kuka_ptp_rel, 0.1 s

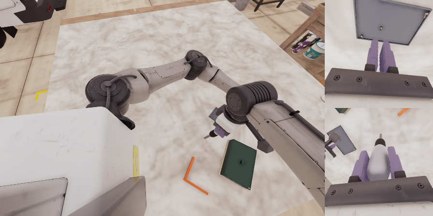R joints 109 -8 -102 92 104 -88 -21, 406 130 1062, 9 -20 -98, -89 -46 1, 34. L joints 73 35 -90 74 -105 76 -99, 619 249 840, 4 3 -100, -64 77 0, 8. Torso joints 330. Base. Camera 168 60 1457, 5 42 -91, 99 -12 0

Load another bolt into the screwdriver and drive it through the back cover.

R: GRIP(13.5)
L: PTP_REL {A1 -0.76, A2 -0.52, A3 -0.50, A4 -1.25, A5 -1.34, A6 -1.44, A7 -0.09}
L: GRIP(9.0)
